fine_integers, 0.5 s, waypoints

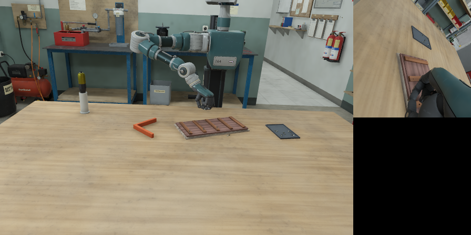R 438 -122 50, 16 -2 -99, 35 94 4, 0, tips 18 40 106, 19 53 108, 7 44 70, -10 41 62, -21 40 56. Base. Camera 1688 -298 527, -92 3 -38, 1 100 4
43850,-12240,4974,5360,29313,179,0,1770,3959,10580,1896,5262,10806,673,4405,7001,-982,4055,6246,-2135,3972,5618,0,0,0

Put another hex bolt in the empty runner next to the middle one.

52070,-6152,6966,3380,24024,-1156,16,1775,4130,10487,1908,5116,10718,672,4407,7045,-986,4054,6266,-2130,3975,5657,1,43,1
